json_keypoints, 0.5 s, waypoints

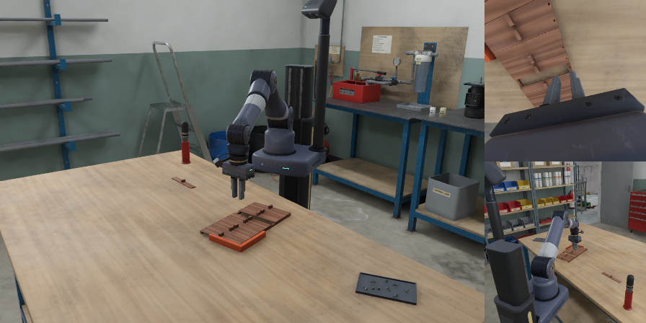R 665 111 83, 0 0 -100, -18 -98 0, 21. Base. Camera 1920 819 660, -84 -46 -30, -48 88 0
{"arm": {"points": [665.1, 111.2, 202.7, 668.7, 131.2, 82.7, 661.4, 91.1, 82.7]}, "base": [0.0, 0.0, 0.000]}

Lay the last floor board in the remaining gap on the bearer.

{"arm": {"points": [577.8, -69.5, 202.6, 583.2, -49.5, 82.6, 572.0, -89.1, 82.5]}, "base": [-0.1, -0.2, 0.000]}
